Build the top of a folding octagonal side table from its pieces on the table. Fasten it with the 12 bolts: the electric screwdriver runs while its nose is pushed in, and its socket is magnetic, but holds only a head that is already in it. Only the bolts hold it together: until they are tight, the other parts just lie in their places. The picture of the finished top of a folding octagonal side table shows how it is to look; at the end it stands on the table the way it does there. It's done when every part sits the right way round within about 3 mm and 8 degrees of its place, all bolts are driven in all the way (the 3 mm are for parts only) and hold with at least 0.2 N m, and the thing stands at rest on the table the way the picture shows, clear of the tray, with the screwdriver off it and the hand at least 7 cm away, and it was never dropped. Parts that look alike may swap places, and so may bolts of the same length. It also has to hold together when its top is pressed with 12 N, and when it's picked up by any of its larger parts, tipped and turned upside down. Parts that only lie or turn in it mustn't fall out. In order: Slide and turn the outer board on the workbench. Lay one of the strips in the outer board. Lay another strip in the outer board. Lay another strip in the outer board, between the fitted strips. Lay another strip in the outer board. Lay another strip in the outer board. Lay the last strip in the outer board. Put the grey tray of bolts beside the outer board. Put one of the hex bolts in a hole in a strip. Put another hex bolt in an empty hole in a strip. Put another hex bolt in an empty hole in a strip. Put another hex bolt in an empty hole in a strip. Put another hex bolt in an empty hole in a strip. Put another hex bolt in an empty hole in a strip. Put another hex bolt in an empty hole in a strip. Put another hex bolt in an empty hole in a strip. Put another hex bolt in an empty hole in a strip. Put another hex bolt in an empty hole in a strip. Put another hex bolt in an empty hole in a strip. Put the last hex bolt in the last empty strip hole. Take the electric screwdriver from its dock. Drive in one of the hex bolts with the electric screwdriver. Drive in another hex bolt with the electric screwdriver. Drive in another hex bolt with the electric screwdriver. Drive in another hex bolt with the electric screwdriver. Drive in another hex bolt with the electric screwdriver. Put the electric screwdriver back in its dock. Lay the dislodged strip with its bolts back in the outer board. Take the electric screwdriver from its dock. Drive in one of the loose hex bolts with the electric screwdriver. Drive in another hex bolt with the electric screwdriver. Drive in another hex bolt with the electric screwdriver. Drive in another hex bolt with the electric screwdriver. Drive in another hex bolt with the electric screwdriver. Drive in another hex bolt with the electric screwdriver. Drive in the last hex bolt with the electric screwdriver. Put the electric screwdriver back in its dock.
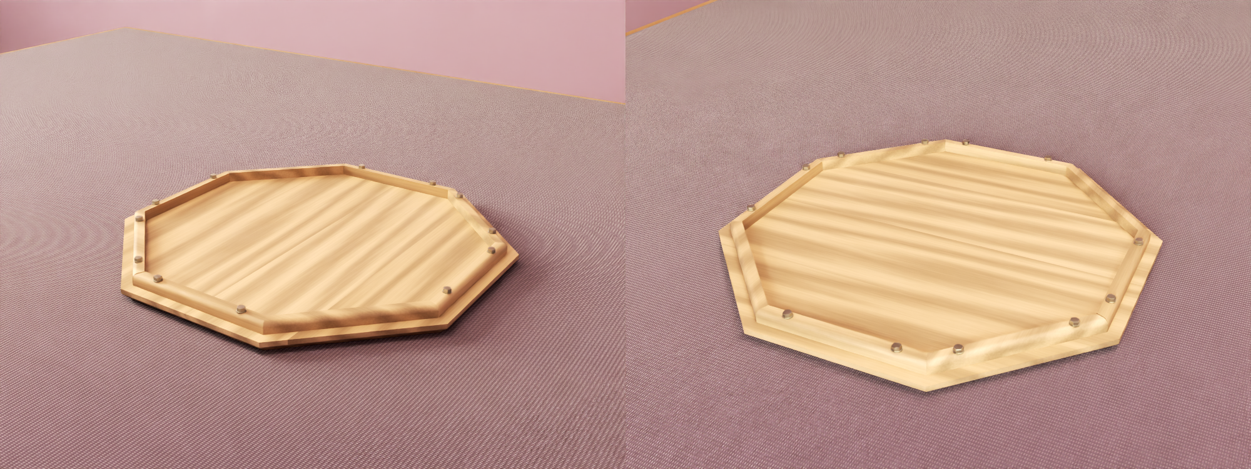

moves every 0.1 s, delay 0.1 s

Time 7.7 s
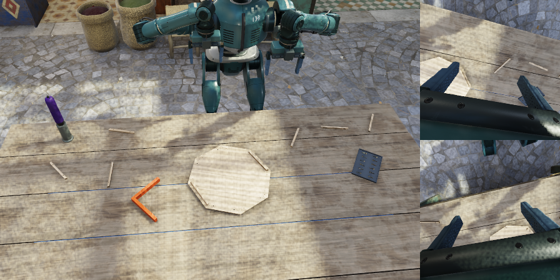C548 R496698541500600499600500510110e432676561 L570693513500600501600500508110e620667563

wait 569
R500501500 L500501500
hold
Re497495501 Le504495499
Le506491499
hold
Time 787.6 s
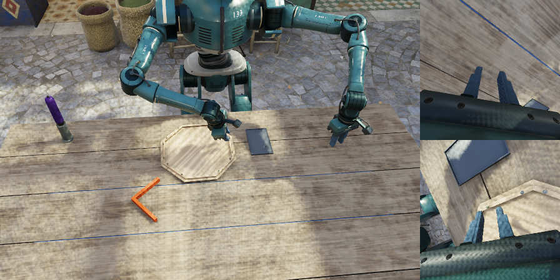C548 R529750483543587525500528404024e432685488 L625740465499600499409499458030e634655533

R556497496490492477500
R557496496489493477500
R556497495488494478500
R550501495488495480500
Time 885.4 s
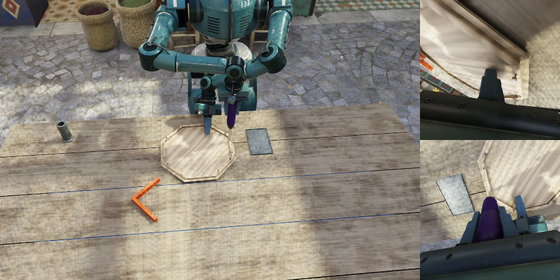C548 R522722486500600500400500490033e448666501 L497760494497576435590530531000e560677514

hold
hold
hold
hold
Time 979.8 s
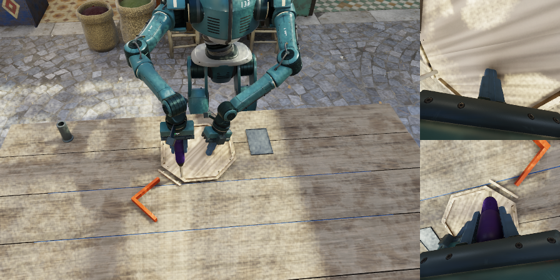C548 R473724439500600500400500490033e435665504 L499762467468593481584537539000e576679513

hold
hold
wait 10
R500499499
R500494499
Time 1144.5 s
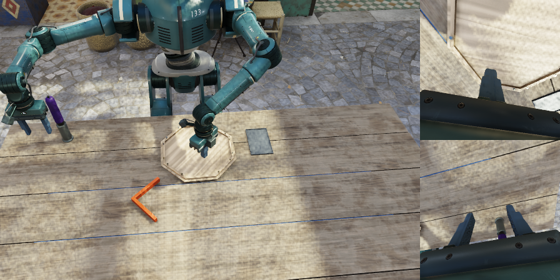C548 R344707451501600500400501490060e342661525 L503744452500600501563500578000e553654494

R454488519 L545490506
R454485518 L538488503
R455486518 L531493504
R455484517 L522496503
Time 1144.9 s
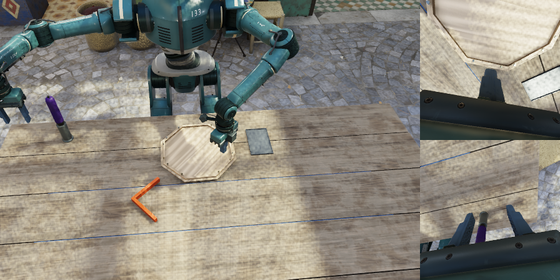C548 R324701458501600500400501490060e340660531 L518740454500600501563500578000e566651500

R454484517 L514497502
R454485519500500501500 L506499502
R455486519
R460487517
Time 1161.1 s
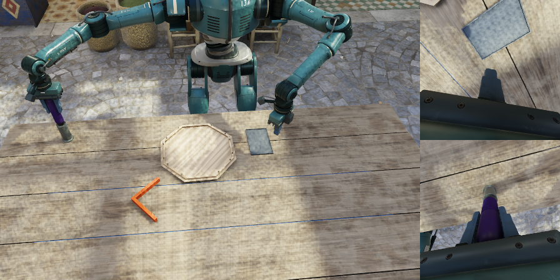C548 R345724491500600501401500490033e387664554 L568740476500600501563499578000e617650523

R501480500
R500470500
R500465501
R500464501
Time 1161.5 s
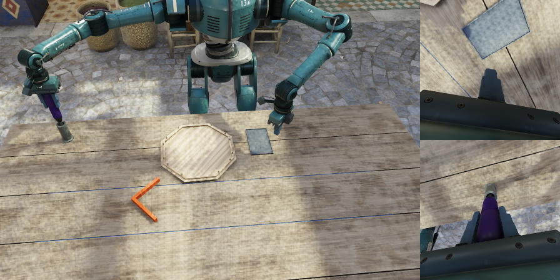C548 R345714491500600501400500490033e387662554 L568740476500600501563499578000e617650523

R500464500
R501464500
R508468497
R519475493
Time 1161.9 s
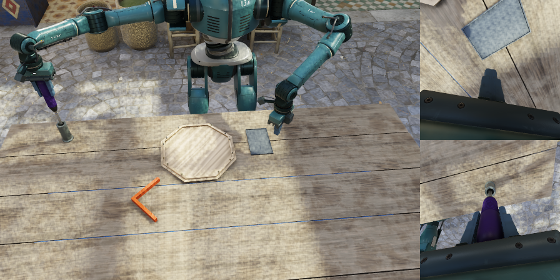C548 R347699490500600501400500490033e387659552 L568740476500600501563499578000e617650523

R533486488
R543497485
R548503483
R550504482
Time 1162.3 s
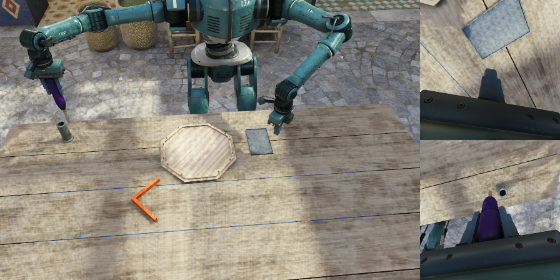C548 R362697485499600501400499490033e387659554 L568740476500600501563499578000e617650523

R550503482
R549502483
R549502483
R550502483e505500486
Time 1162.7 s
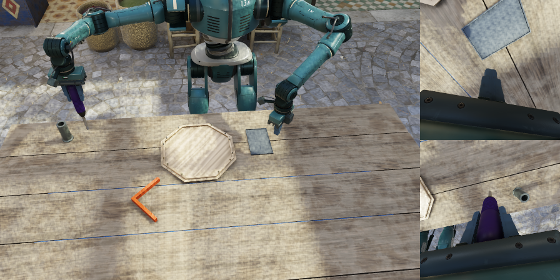C548 R385699476500600500400500490033e388661551 L568740476500600501563499578000e617650523

R550503483
R549503484
R549504484
R550503483
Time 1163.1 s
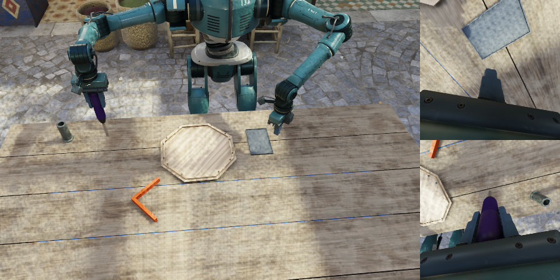C548 R403701470500600500400500490033e391662543 L568740476500600501563499578000e617650523

R550503483
R550502483
R548502483e518502473
R548503483
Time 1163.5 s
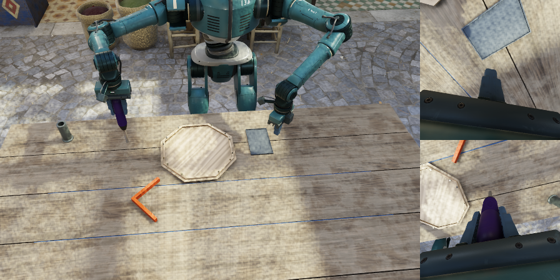C548 R424702463500600500400500490033e398664532 L568740476500600501563499578000e617650523

R547503484
R547502484
R546502485
R546503485
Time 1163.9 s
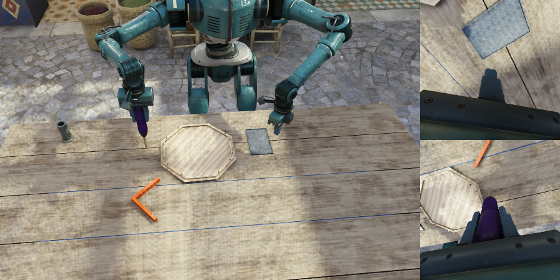C548 R446704455500600500400500490033e408665521 L568740476500600501563499578000e617650523

R540507487
R531512490
R518515494
R507515497
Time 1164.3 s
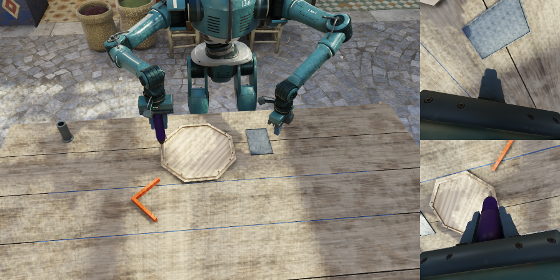C548 R457709452500600500400500490033e417667514 L568740476500600501563499578000e617650523

R501511499
R501507501
hold
hold
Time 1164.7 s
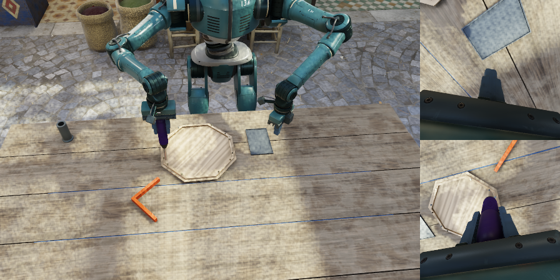C548 R458713452500600500400500490033e417669514 L568740476500600501563499578000e617650523

hold
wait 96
R500500500
R501503499
R501506499
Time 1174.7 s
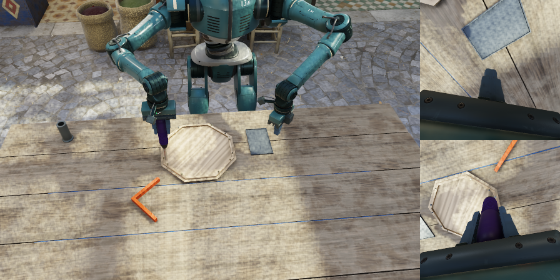C548 R458714451500600500400500490033e417669514 L568740476500600501563499578000e617650523

R501509498
R501511499
R501509500
R500506500
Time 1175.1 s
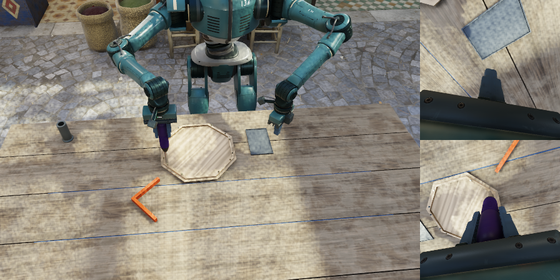C548 R458718451500600500400500490033e417671514 L568740476500600501563499578000e617650523

hold
hold
hold
hold
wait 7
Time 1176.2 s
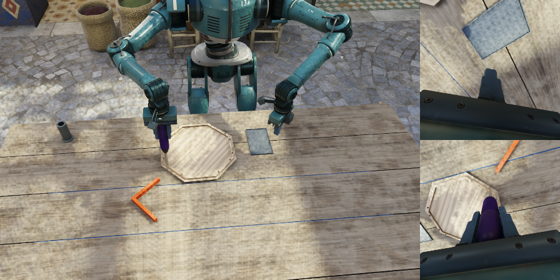C548 R458719451500600500400500490033e417671514 L568740476500600501563499578000e617650523

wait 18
R501499501
hold
R500500501
R500501500
R500501500
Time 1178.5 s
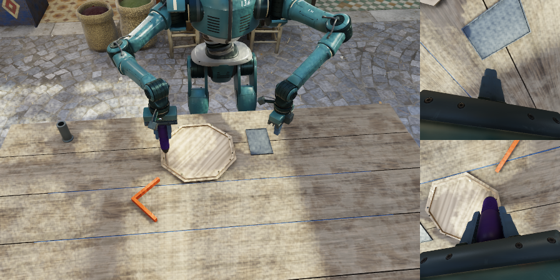C548 R458719451500600500400500490033e417671514 L568740476500600501563499578000e617650523

R501502500
R500503500
R500502500
R500503500
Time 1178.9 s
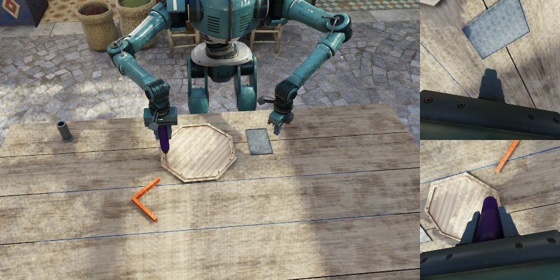C548 R458720451500600500400500490033e417671514 L568740476500600501563499578000e617650523

R500504500
R501504501
hold
R500504501
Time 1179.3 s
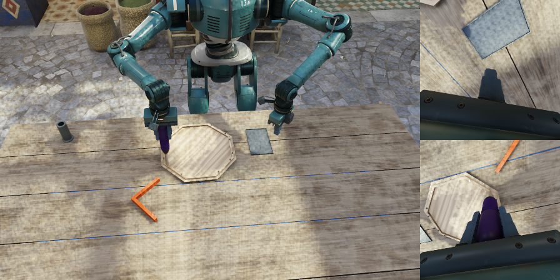C548 R459720451499600500400499490033e417672514 L568740476500600501563499578000e617650523

hold
hold
hold
R501504500
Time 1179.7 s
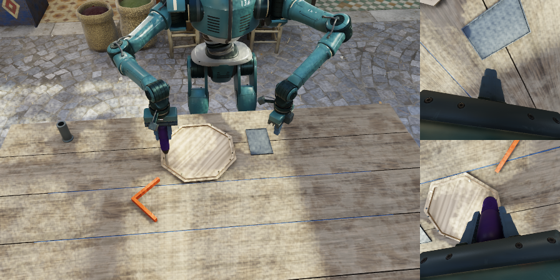C548 R458720451500600500400500490033e417672514 L568740476500600501563499578000e617650523

hold
hold
R500504501
hold
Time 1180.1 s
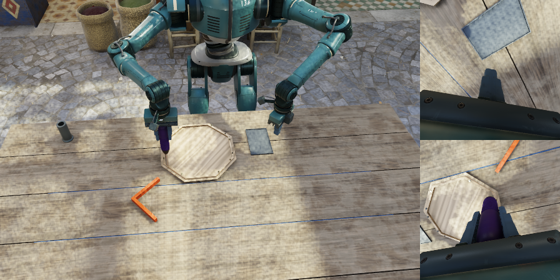C548 R458720451499600500400499490033e417672514 L568740476500600501563499578000e617650523

hold
hold
hold
hold
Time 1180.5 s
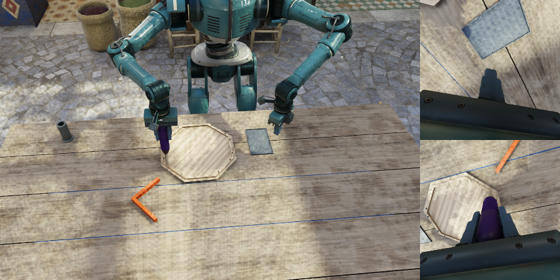C548 R458721451500600500400500490033e417672514 L568740476500600501563499578000e617650523

hold
hold
hold
hold
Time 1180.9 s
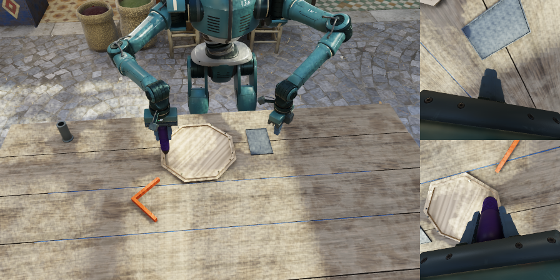C548 R458721451500600500400500490033e417672514 L568740476500600501563499578000e617650523

hold
hold
hold
hold
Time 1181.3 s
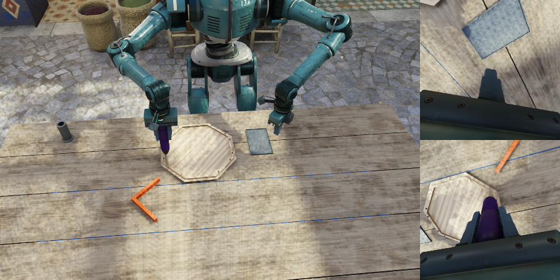C548 R458721451500600500400500490033e417672515 L568740476500600501563499578000e617650523

hold
hold
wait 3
R501503500
L496501499
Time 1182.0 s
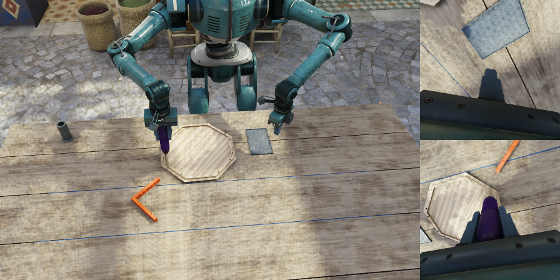C548 R458721451500600500400500490033e417672514 L568740476500600501563499578000e617650523

R501504500 L490503497500499502500
R500504500 L479505495500498503500
L469507494500497505500
R500504500 L458510493501496506500
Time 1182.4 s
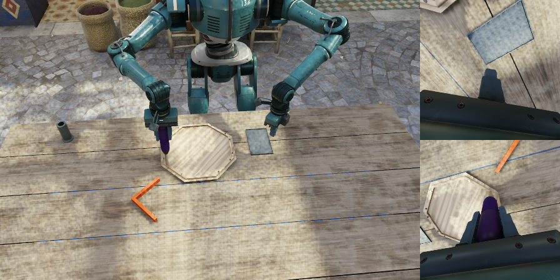C548 R458721451499600500400499490033e418672514 L560741475496600501561502579000e613653521

L452513493501495507500
R500505500 L448513491500495508500
L447512490500495508500
R500505501 L447512489500495508500e466517489
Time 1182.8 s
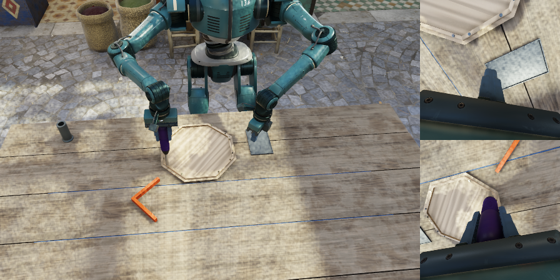C548 R458721451500600500400500490033e418672514 L540747471485599502554507584000e600660515

L447512489500495509500
R500505500 L448513490500495508500
L448513491500495508500
L447512491500496508500
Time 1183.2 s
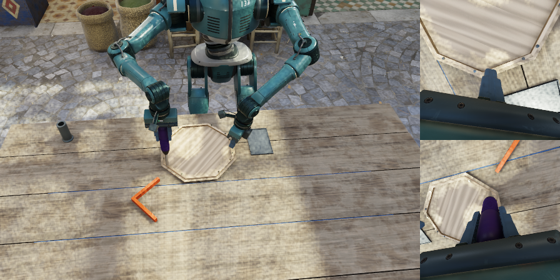C548 R458722451500600500400500490033e418673514 L515753467472596501546513588000e585669512

R500505500 L448510490500496508500
L453510490500496507500
R500505501 L461510491500496506500
R500505501 L475513495500497504500
